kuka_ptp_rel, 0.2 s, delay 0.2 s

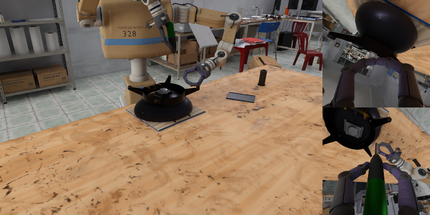R joints 128 -5 -95 89 -59 19 63, 372 96 312, 22 38 -90, -70 70 13, 26, tips 0 -22 146, 0 21 146. L joints 82 61 -117 105 -3 26 2, 395 163 122, 18 -89 -42, 78 39 -49, 0, tips 0 7 130, 0 -6 131. Torso joints 465. Base. Camera 1480 -286 542, -86 25 -43, 28 96 0

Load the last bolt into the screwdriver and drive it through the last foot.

R: PTP_REL {A1 0.40, A2 0.00, A3 0.19, A4 -0.31, A5 -0.20, A6 0.48, A7 -0.12}
R: GRIP(11.6)
L: PTP_REL {A1 -1.03, A2 -1.58, A3 -3.45, A4 -0.01, A5 7.85, A6 1.22, A7 -9.76}
L: SET_index({index_x 0.0, index_y -1.4, index_z 0.8})
SET_torso({t1 -3.1})
